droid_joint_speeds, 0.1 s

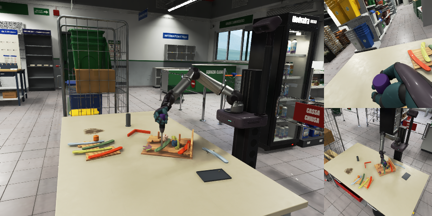R joints 39 62 56 86 36 17 -30, 686 139 202, 0 85 -52, 100 -1 -2, 2, tips 15 38 124, 23 55 124, 6 55 124, -10 44 56, -22 42 51. Torso joints 642. Base. Camera 1203 1310 573, -38 -90 -22, -92 39 3

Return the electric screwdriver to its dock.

[0.05, -0.07, -0.02, 0.01, 0.02, 0.05, 0.06, 1.00, 0.000, 0.000, 0.000, 0.000, 0.000, 0.000, 0.000, 0.000, 0.000, 0.000, 0.000, 0.000, 0.000, 0.000, 0.000, 0.000, 0.000, 0.000, 0.00]
